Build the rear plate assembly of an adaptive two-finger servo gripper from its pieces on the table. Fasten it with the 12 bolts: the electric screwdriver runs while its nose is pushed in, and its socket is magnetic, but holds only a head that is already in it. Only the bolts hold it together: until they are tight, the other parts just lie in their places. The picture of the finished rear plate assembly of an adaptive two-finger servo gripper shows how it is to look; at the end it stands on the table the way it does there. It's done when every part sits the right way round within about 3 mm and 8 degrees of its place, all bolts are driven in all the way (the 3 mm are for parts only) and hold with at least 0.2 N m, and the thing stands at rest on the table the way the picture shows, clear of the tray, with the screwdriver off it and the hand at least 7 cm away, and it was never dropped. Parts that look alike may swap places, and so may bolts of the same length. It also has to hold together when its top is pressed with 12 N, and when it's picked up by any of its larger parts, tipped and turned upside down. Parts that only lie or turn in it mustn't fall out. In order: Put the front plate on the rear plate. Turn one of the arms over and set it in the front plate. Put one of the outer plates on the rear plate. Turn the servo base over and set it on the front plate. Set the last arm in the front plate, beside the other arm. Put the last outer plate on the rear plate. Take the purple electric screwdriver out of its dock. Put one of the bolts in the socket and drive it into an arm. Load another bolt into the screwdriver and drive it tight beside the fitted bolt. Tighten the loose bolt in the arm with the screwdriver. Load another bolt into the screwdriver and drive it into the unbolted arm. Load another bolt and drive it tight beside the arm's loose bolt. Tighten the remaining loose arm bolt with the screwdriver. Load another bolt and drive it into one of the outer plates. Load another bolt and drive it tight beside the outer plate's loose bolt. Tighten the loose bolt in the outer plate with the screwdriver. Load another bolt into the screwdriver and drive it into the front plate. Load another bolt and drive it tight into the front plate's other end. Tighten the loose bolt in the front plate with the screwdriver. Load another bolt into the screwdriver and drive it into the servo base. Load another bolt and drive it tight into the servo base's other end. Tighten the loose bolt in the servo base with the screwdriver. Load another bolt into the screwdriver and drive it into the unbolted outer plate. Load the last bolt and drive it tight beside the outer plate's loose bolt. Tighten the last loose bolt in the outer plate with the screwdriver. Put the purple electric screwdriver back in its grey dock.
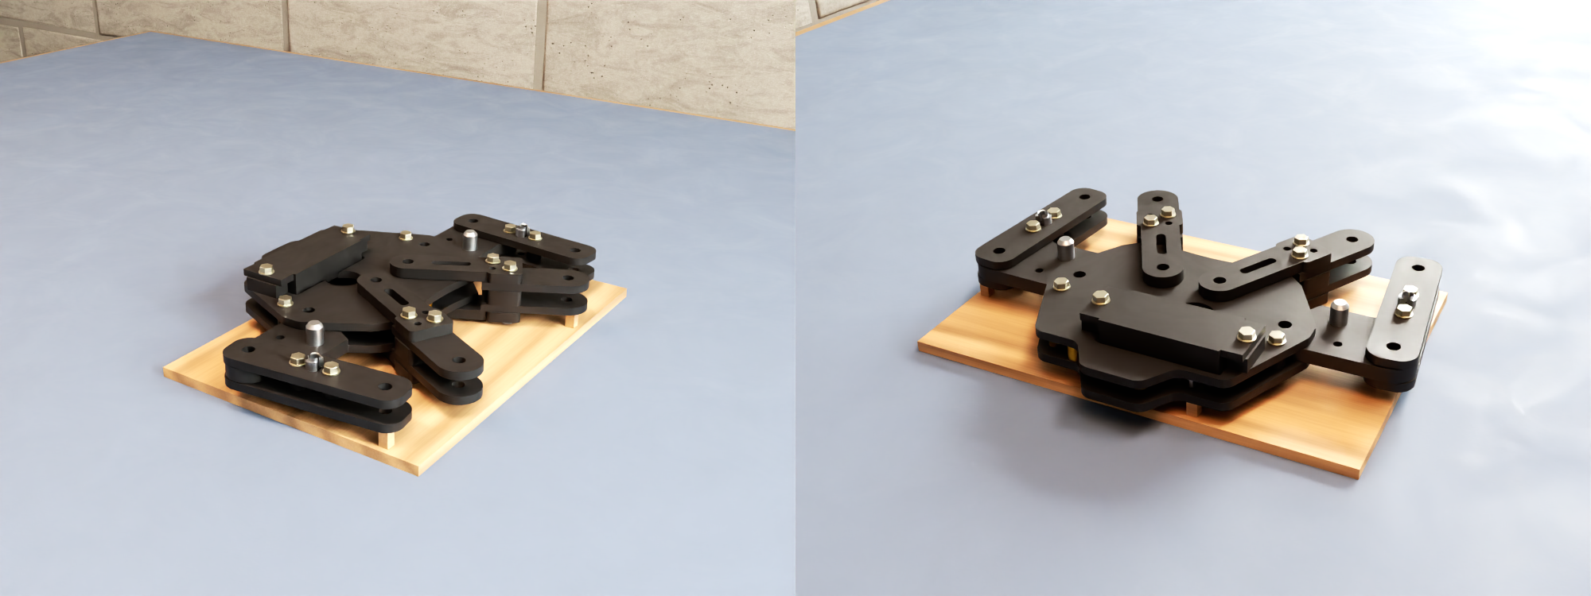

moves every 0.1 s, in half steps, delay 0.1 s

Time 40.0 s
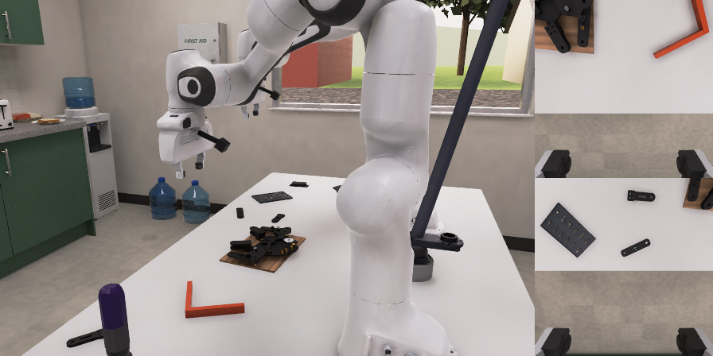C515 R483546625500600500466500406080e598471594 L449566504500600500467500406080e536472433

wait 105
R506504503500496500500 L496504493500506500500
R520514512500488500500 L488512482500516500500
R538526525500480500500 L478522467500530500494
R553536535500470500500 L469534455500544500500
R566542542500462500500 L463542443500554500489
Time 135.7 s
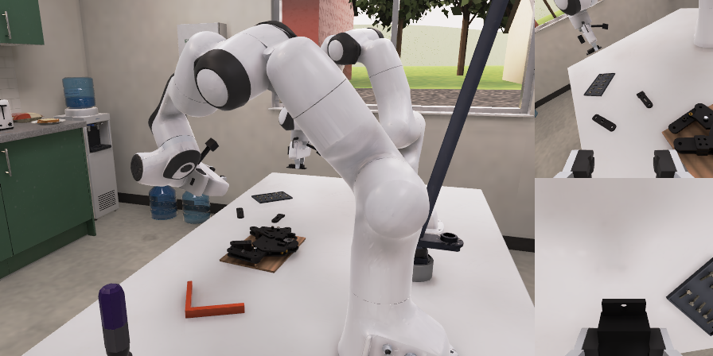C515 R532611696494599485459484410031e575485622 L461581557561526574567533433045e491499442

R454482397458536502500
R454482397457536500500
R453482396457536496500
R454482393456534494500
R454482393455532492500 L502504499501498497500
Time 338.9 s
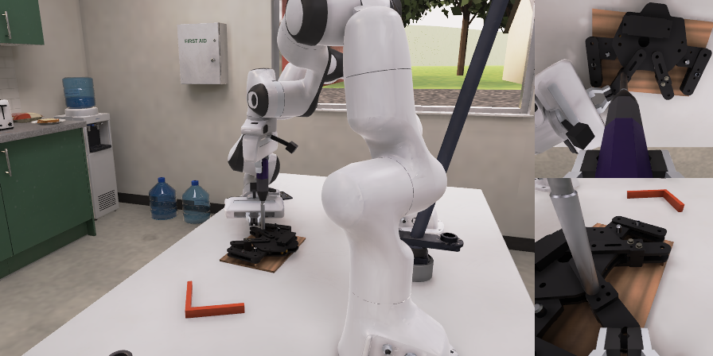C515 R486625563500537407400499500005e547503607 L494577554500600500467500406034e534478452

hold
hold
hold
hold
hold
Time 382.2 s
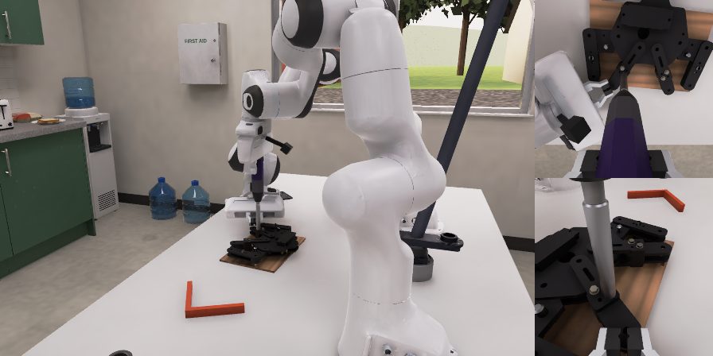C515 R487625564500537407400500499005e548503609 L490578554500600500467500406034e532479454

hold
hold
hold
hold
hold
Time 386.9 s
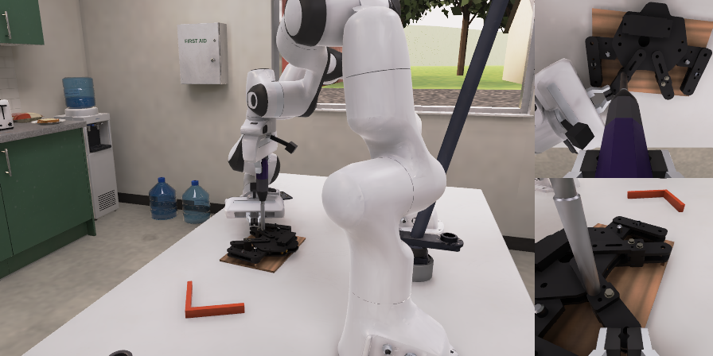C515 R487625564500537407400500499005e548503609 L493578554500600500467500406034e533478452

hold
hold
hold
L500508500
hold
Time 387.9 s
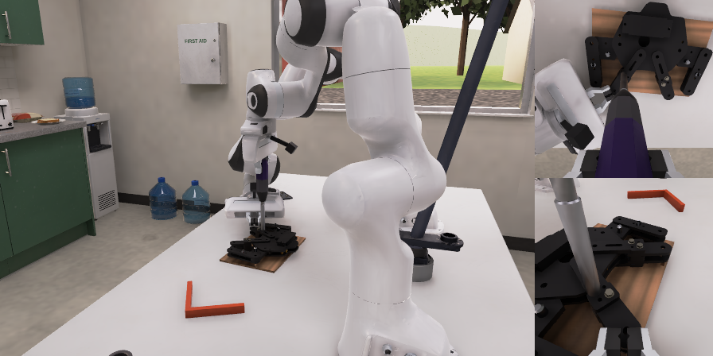C515 R487625564500537407400500499005e548503609 L493578554500600500467500406034e533478453

hold
hold
L500508500
hold
hold
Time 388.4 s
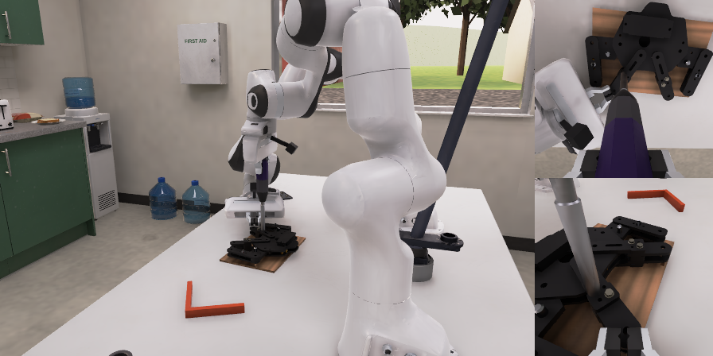C515 R487625564500537407400500499005e548503609 L494578554500600500467500405034e533478453

hold
hold
L500508500
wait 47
L501502497
L501496497
L502488499
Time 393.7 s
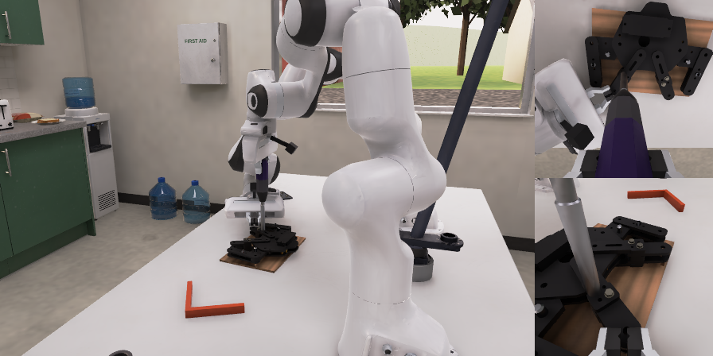C515 R487625564500537407400500499005e548503609 L494578554500600500467500406034e533478453

L502484499
L500474500
R501502502 L498472501
R501486506 L498472501
R503466514501500502500 L500472500
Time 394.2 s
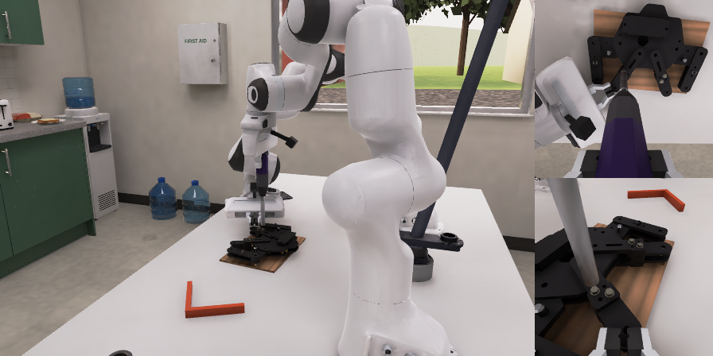C515 R487624564501537407400500500005e548503609 L494573554500600500467500406034e535477451

R503446523505496509500 L500472500
R504446532508492519500 L500474500
R503464544512484535500 L500474500
R505486556516476548500 L499472503
R504498559519472553500 L499472503
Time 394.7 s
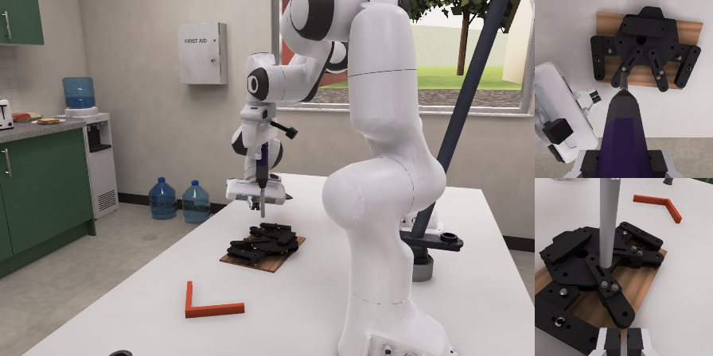C515 R488614573500544410402481490005e556494608 L494566554500600500467500406034e536476449

R504500559521470552500 L499472503
R504500559520468550500 L498474501
R506500558519466549500 L497474504
R507502555521464548500 L497472504
R504500554520464546500 L497474504
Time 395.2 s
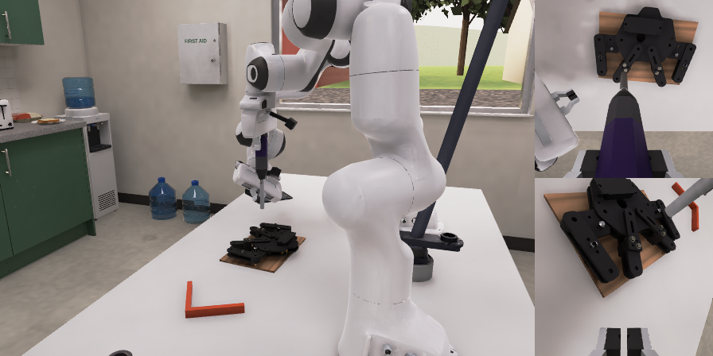C515 R489614589500560420430443457005e561490610 L493560555500600500467500406034e537476448

R505500556519462544500 L497474506
R504502559521460543500 L495474507
R506502558520458542500 L494474510
R506502558521458539500 L495476512
R507502560521456539500 L494480514
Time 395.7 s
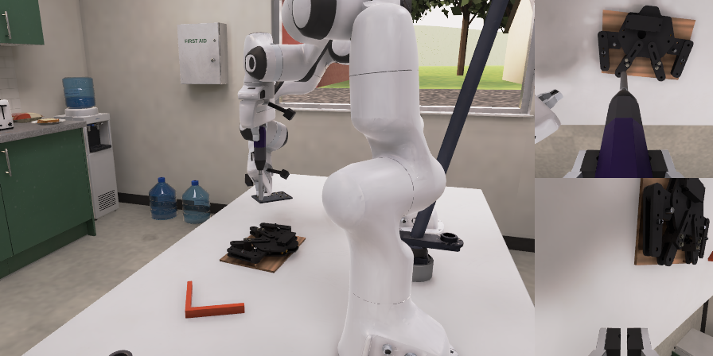C515 R491614604500574432480434428005e565487611 L492553556500600500467500406034e537476448

R507502560520454537504 L494482514
R507502560521452534500 L492486518
R508502557520452533500 L490488519
R509502559521450532500 L491494521
R508502562520450530500 L489496522
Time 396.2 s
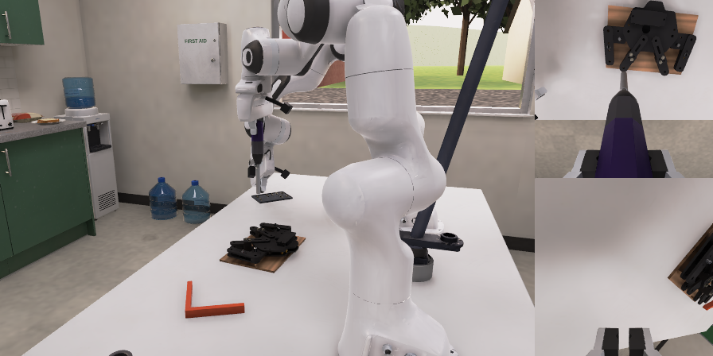C515 R493615620500585447536451421008e568486612 L490550561500600500467500406034e535477451

R508502562521448527500 L489498522
R508500562520448525500 L487498523
R506500558519446524500 L487498523
R506500558520446521500 L488498520
R506500558521444518500 L489498517
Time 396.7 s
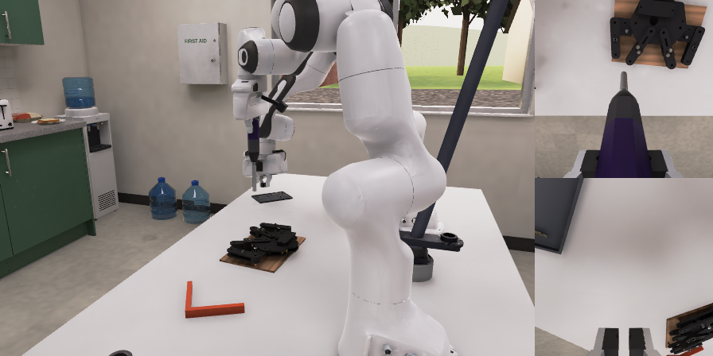C515 R495615637500593465581479445008e570485614 L487550567500600500467500406034e531480456

R505500561520444516500 L491496514
R505502561521444514500 L494498510
R507502560520442512500 L496498509
R506502558520442512500
R507506560521444509500
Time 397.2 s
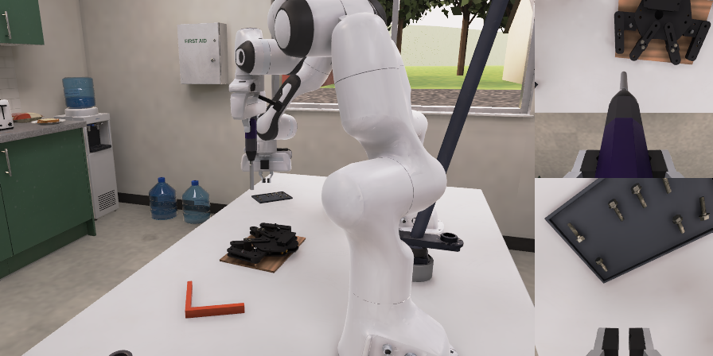C515 R497615653500599483600499494008e571485617 L485549570500600500467500406034e529483459

R505514556521446505500e490510510
R504522554518450504500
R504532541513460502500
R503538528510474502500
R501536511507488501500
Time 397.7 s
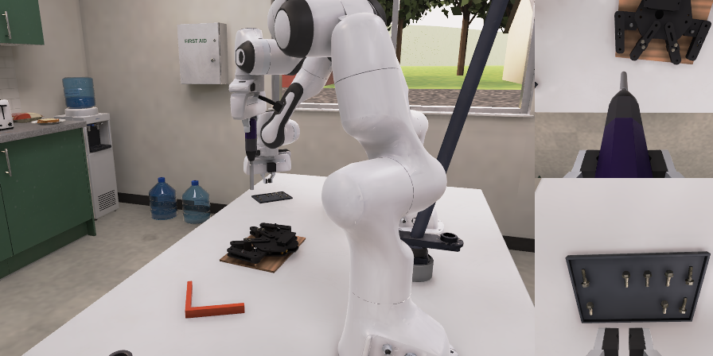C515 R498621667500600498592501539008e569489621 L485550570500600500467500406034e529483459

R502530504
R499522498
R499516498
R499508498
hold
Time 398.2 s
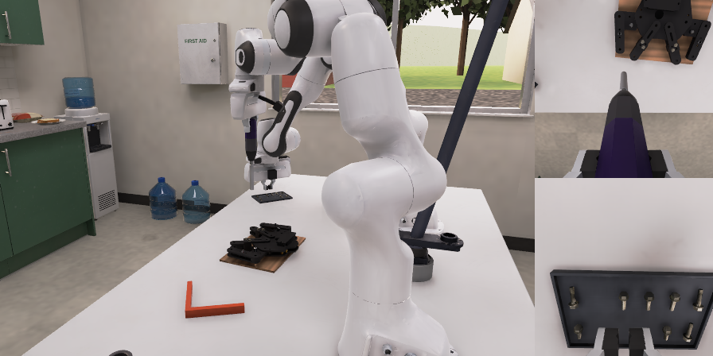C515 R498627668500600500591500542008e565493624 L485550570500600500467500406034e529483459

R500500500
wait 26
R500506500
R500518500500502500500
R500524500
R500524500500502500500
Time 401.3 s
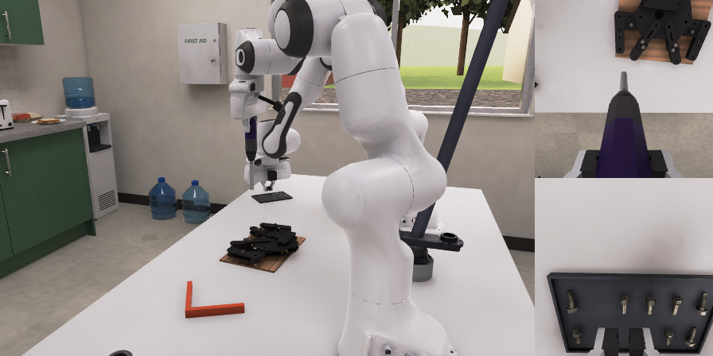C515 R498629668500600500591500541008e564494625 L485550570500600500467500406034e529483459

R498516501500502500500
R500514500
R500510500
R502508499
R500506500
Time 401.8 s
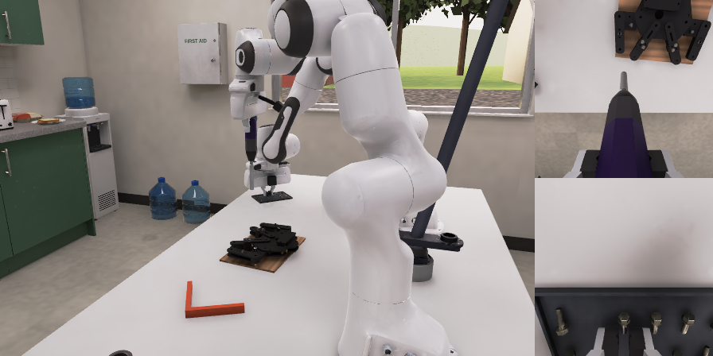C515 R498634668500600500592500540008e562497626 L485550570500600500467500406034e529483459

hold
R500504500
hold
R502504499500500500497
hold
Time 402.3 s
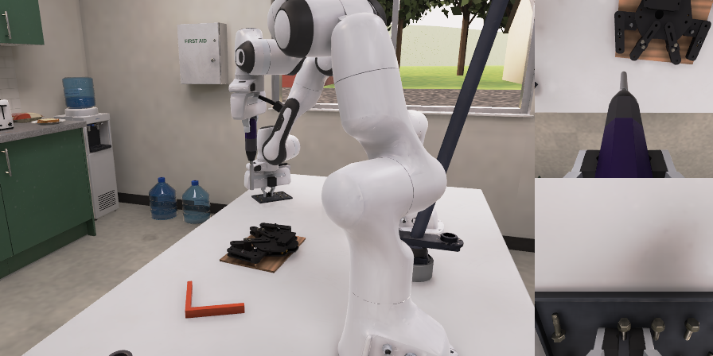C515 R498635668500600500592500540008e561497627 L485550570500600500467500406034e529483459

hold
hold
hold
R500500500500500500497
hold
hold
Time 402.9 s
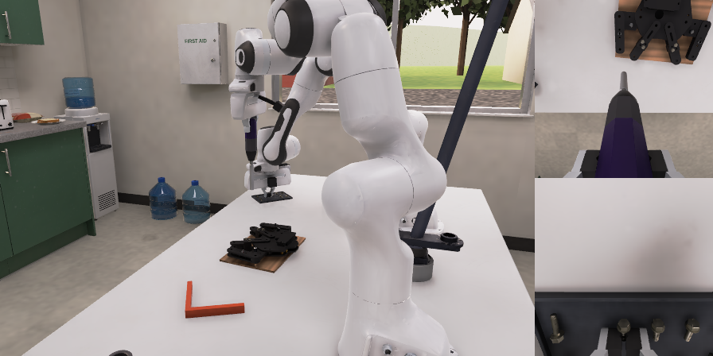C515 R498635667500600500592500540003e561497627 L485550570500600500467500406034e529483459

R500500500500500500504
hold
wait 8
R500498500500500500490
R500486500
R499468498
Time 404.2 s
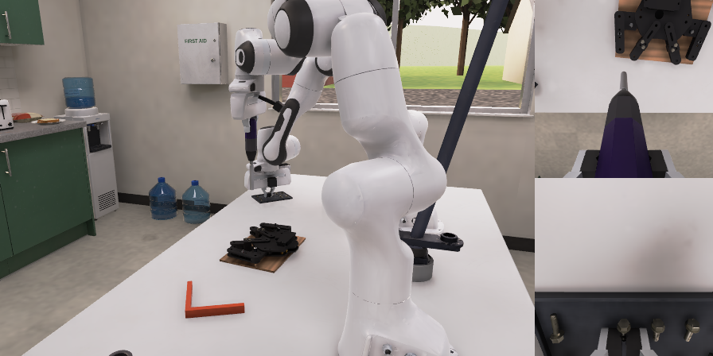C515 R498635667500600500592500540003e561497627 L485550570500600500467500406034e529483459

R499446498
R499428498498502501500
R497422490494516501500
R497428477488536502500
R498450467480550501500
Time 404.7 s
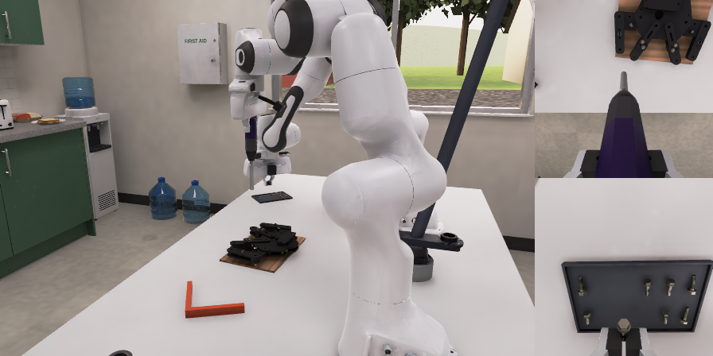C515 R498620666499600499594501535003e569489622 L485550570500600500467500406034e529483459

R498470462476558502500e515484481
R499486460475560500500
R498490458476560497500
R499492460474560494500
R497492461473560492500
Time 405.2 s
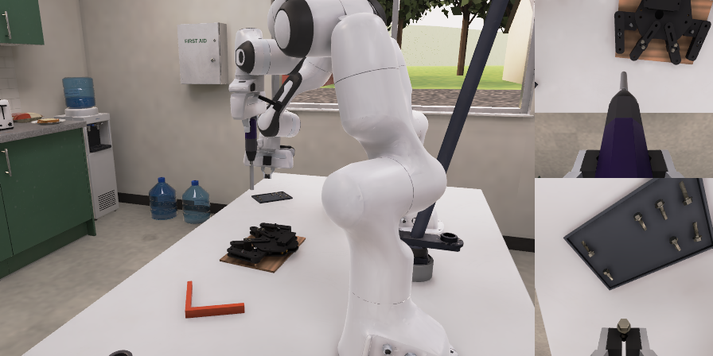C515 R497612656493598481598504482003e573484617 L485550570500600500467500406034e529483459

R497492461472558490500
R496490459471556488500
R496490459470556486500
R497492461471556484500
R499494460469554480500
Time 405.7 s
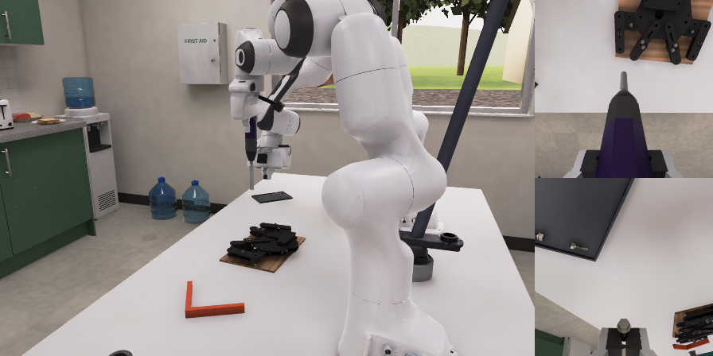C515 R496610645486591461573483434003e575483615 L485550570500600500467500406034e529483459

R499492460466552479500
R500492462467552477500
R501494463466550475500
R500496462466548475500
R498496462467546472500
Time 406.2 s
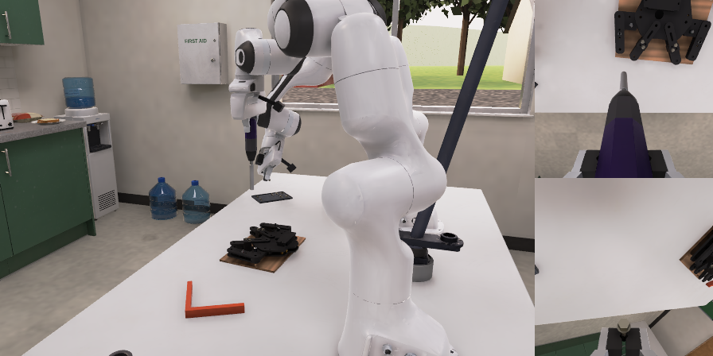C515 R496608634480580444526449418003e575482615 L485550570500600500467500406034e529483459

R497496461465546469500
R498498462464544467500
R500500462463542465500
R499498460463540465500
R499498460462538463500
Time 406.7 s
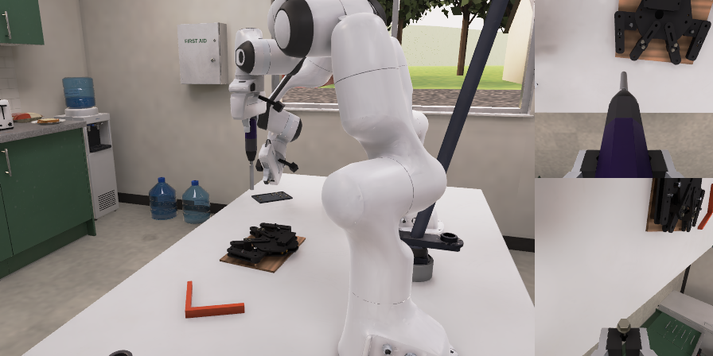C515 R496607624475566429473425439003e574483616 L485550570500600500467500406034e529483459

R499500460461534462500
R499500460460532460500
R500500462462532459500
R500498462461530457500
R500498462460526455500
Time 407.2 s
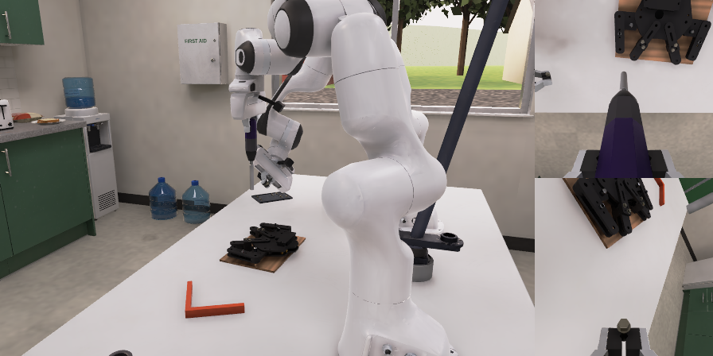C515 R495607613470549418431430483003e571485618 L485550570500600500467500406034e529483459

R498498462460524455500
R495498462460522455500
R495498457459520454500 L505498513
R493496454459518454500 L512498530
R492498452465514460500 L518498542
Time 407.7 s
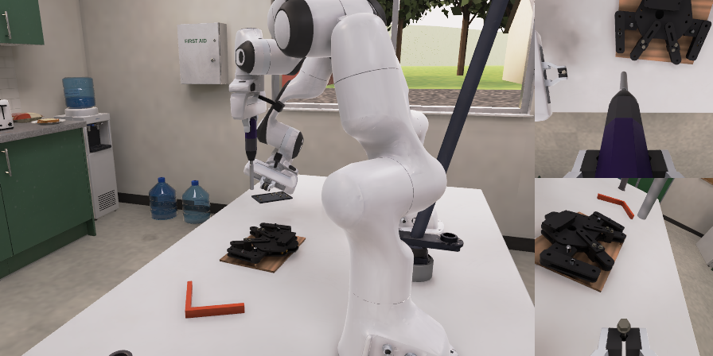C515 R494606602468530410408467522003e568489620 L485549571500600500467500406034e529483460

R490498451471510468500 L518498547
R487496455480506479500 L515500542
R488496461490502490500 L511500533
R491496471495500496500 L508498523
R492498477 L505498518
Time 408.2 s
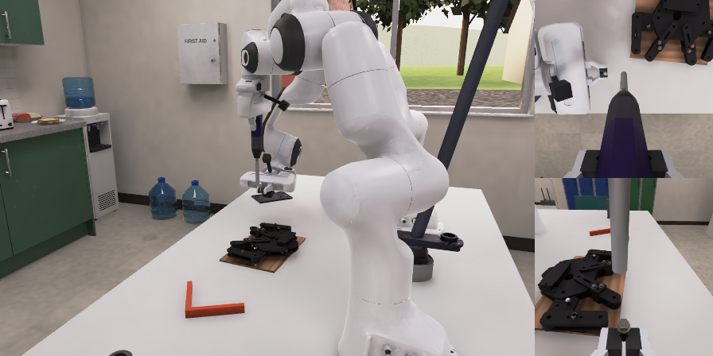C515 R491605590467517407406499534003e564491620 L489550582500600500467500406034e527489468

R494498485 L505496513
R496498488 L506496511
hold
L501498502
R500500500
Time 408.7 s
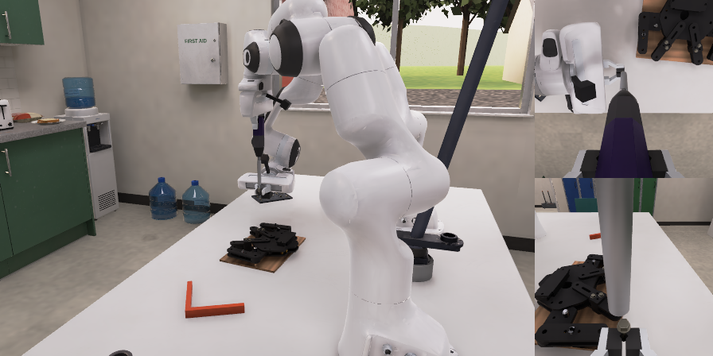C515 R490605586467517407406500534003e563491618 L491550585500600500467500406034e527491471

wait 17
L498500501
L496506502
L496512502
L498510501
L499508503
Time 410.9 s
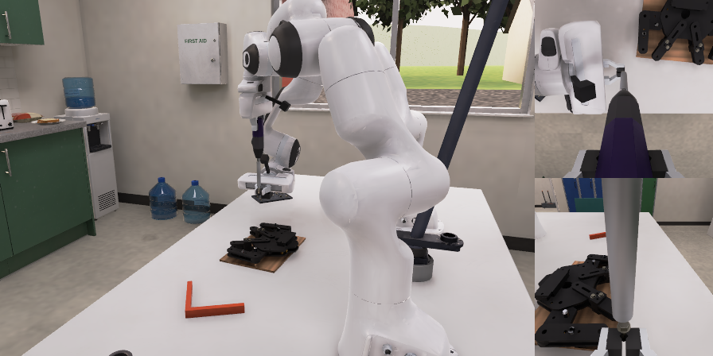C515 R490605586467517407406500534003e563491618 L490551586500600500467500406034e526492471

L499506503
L500506500
R500498500 L500504500
L500506500
L500508500
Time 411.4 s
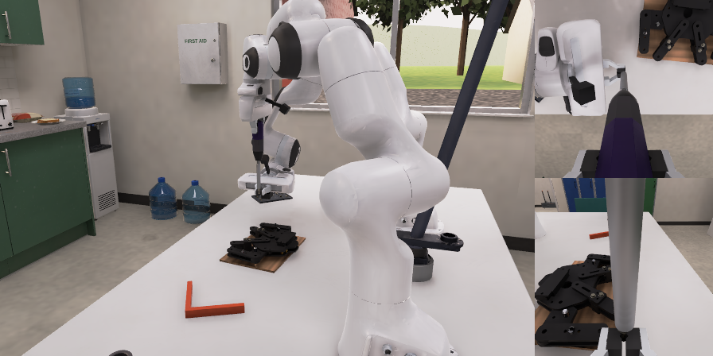C515 R490605586467517407406500534003e563491618 L490553586500600500467500406034e526492472

L500510500
L500510500
L499512498
hold
hold
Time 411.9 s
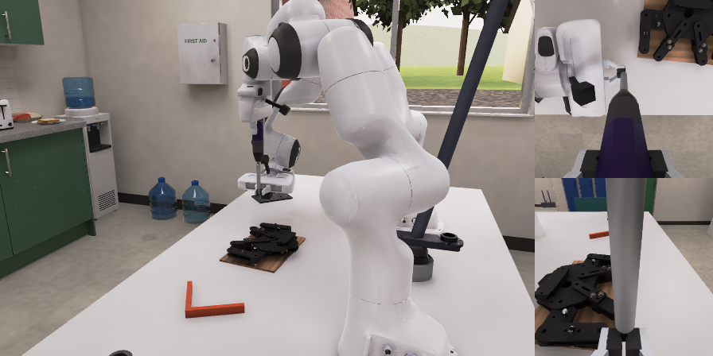C515 R490605586467517407406500534003e563491618 L490554586500600500467500406034e526492472

hold
L500508500
hold
hold
hold
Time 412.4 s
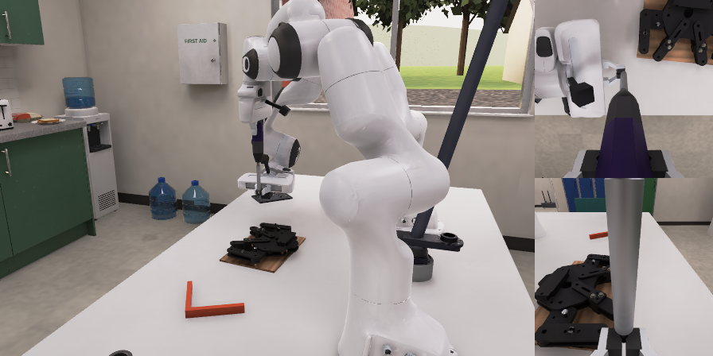C515 R490605586467517407406500534003e563491618 L490554586500600500467500406034e526492472

R500498500
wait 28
R500498500500500500515
R500498500500500500508 L500502500
L500498500
L500494500
R500500500 L500490500
R503502501503500501500 L501480497
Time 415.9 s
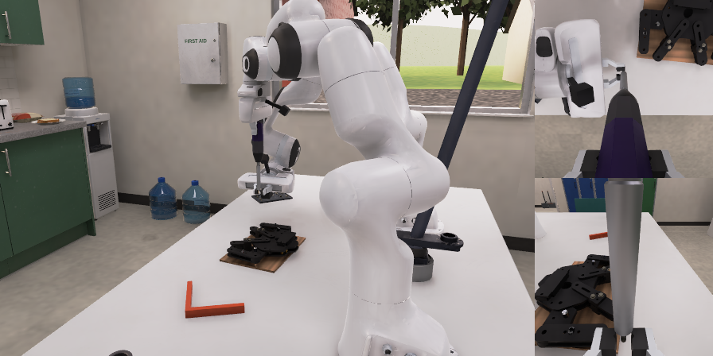C515 R490605586467517407406500534011e563491618 L490554586500600500467500406034e526492472

R506504503504498500500 L500468496
R511506494510496497500 L498462479
R513508477514494497500 L495466453
R513508457521490498500 L492474425
R513512443526488498500 L489484406
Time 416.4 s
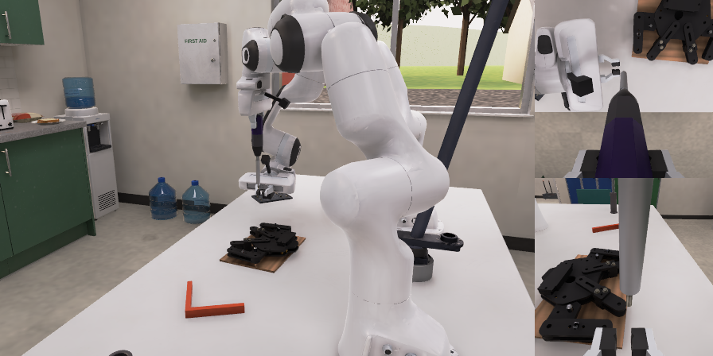C515 R492606584469523408405499531011e564489616 L489547581500600500467500406034e528488467

R513510434528486497500 L486496394
R515512431529486496500 L486502389
R514512429529484496500 L488506388
R513514427528484494500 L488506388
R512516430527484495500 L488508388
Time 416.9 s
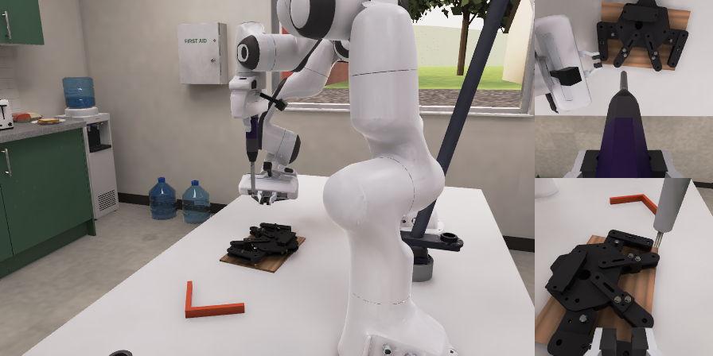C515 R496609567482546413402496518011e567484604 L486547553500600501467501406034e537475445

R512518428527482495503 L485510388
R512520433522484495500 L488520393
R510522442518486495500 L491532403498500501500
R506522456512490496494 L493550420
R502520465508494498500 L496564441
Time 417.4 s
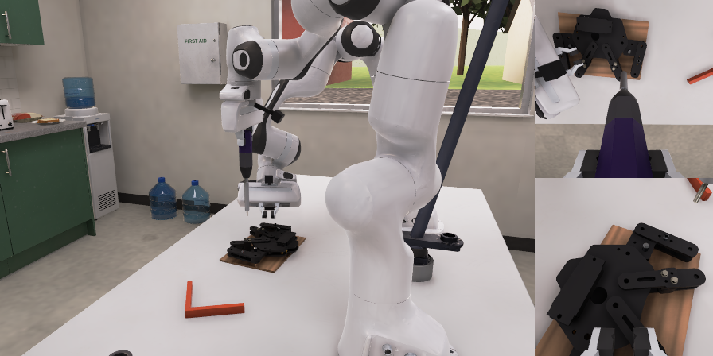C515 R499614549498564423400499502014e565484595 L483553524499600501466501406034e549471428

R501518477 L499566464
R500516484 L500556484
R501512488 L500542496
R502510490 L502530499
L503522501
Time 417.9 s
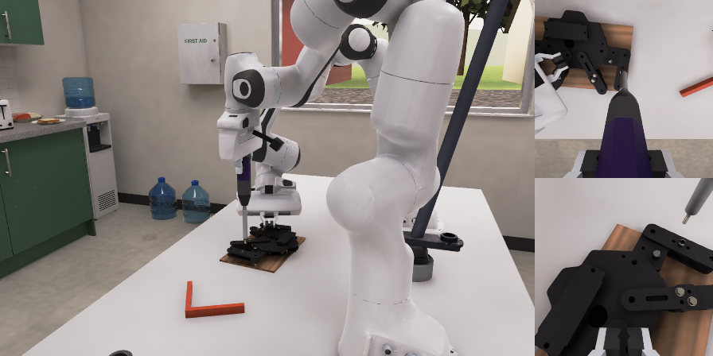C515 R499619542500567426400500499006e561487592 L482569515499600500467500406034e549471427

L501516502
L499510503
R500500500 L501506502
L500504500
hold
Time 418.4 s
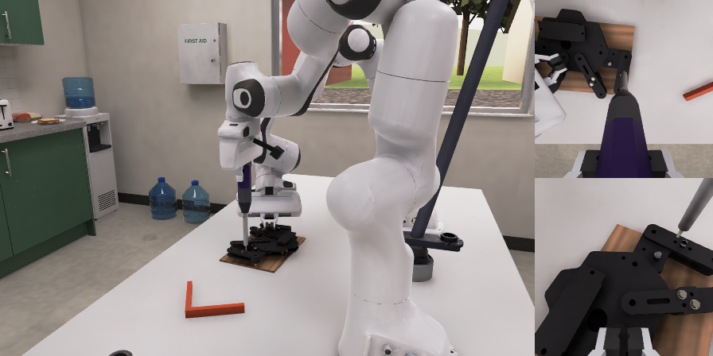C515 R499620542500567426400500500006e561487592 L482573515499600500467500406034e547471429

hold
hold
hold
hold
hold
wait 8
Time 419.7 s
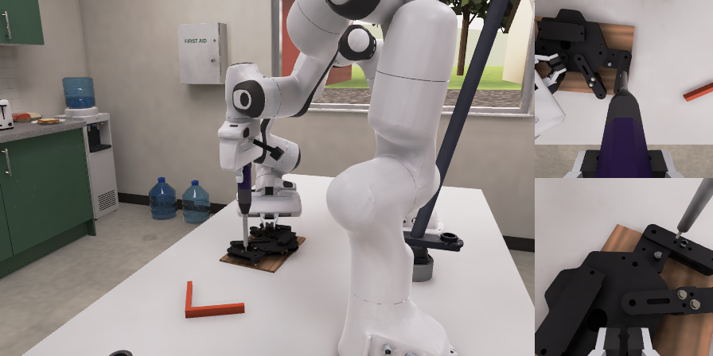C515 R499620542500567426400500500006e561487592 L482574515499600500467500406034e547471429

hold
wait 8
L499502503
L499504503
L499504503
L501502502
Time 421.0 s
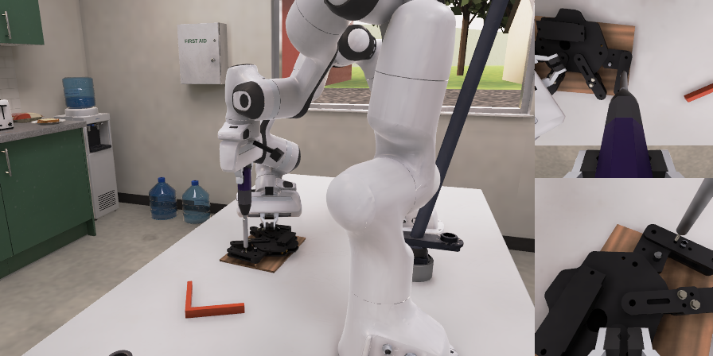C515 R499620542500567426400500500006e561487592 L482574516499600500467500406034e546471430

L501504502
L501508502
hold
hold
hold
hold
